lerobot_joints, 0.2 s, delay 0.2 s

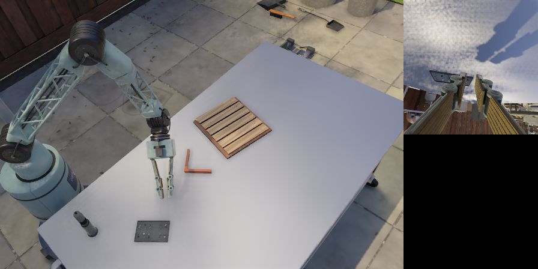R joints 11 44 122 -73 55 -17, 584 -374 61, -23 -75 -62, 95 -30 1, 22. Torso joints 10. Base. Camera 623 -1182 1404, 13 61 -78, 94 -33 -10
{"j1.pos": 10.8, "j2.pos": 44.0, "j3.pos": 121.8, "j4.pos": -73.0, "j5.pos": 54.7, "j6.pos": -16.7, "grip.pos": 12, "t1.pos": 10.1, "forward.pos": 0.0, "left.pos": 0.0, "turn_left.pos": 0.0}

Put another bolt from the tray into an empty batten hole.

{"j1.pos": 14.2, "j2.pos": 47.5, "j3.pos": 128.9, "j4.pos": -84.8, "j5.pos": 61.6, "j6.pos": -4.1, "grip.pos": 12, "t1.pos": 10.1, "forward.pos": 0.1, "left.pos": 0.0, "turn_left.pos": 0.0}
